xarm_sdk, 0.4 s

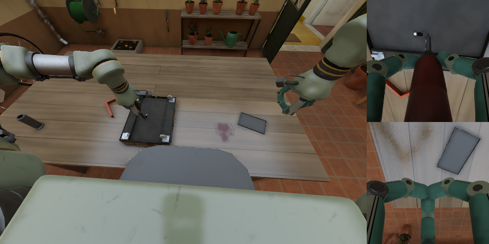R 390 -339 1018, 0 0 -100, 86 -51 0, 0, tips 0 -7 132, 6 3 131, -6 4 131. L 434 244 923, 18 0 -98, -85 -50 -15, 24, tips 0 22 145, 15 -12 144, -18 -7 144. Base. Camera 95 4 1366, 53 4 -85, 7 -100 0
right.set_servo_cartesian([390.3, -338.7, 1018.1, -179.7, -0.1, 59.3])
right.set_gripper_position(0)
right.move_thumb(0.0, -6.8, 131.5)
right.move_index(6.0, 3.3, 131.3)
right.move_middle(-6.1, 3.6, 131.0)
left.set_servo_cartesian([434.1, 243.8, 923.1, -171.3, -5.3, -60.2])
left.set_gripper_position(146)
left.move_thumb(0.0, 21.9, 145.0)
left.move_index(14.6, -12.2, 144.3)
left.move_middle(-18.3, -7.4, 144.5)
base.move(0.0, 0.0, 0.0)

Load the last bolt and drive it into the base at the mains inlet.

right.move_thumb(0.0, -3.3, 129.4)
right.move_index(0.9, 1.0, 127.3)
right.move_middle(-0.1, 0.6, 126.9)
left.set_servo_cartesian([437.5, 244.8, 911.3, -171.5, -5.7, -59.7])
left.set_gripper_position(59)
left.move_thumb(1.0, -0.1, 134.0)
left.move_index(-9.4, 8.8, 124.3)
left.move_middle(5.6, 3.5, 129.5)
